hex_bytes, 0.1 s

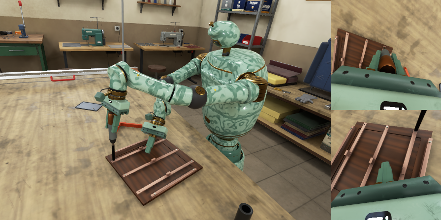R -33 564 702, -25 70 -67, -94 0 35, 0. L -175 415 643, -15 97 -16, -73 0 68, 30. Base. Camera 598, 4 45 89, 100 -8 0

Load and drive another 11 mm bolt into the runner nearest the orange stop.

800800800800800800FFF80B7F0802800800800FF3800800800
